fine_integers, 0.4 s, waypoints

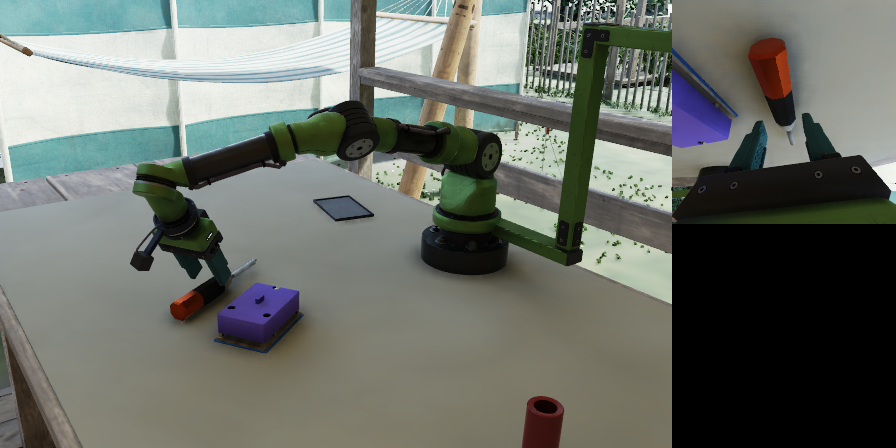R 498 -106 53, -44 -24 -87, 49 -87 -1, 50. Camera 923 906 548, -53 -77 -35, -83 56 1
49814,-10615,5269,28251,7452,-7563,5019

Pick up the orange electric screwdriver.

49887,-10695,1969,28248,7456,-7555,5019
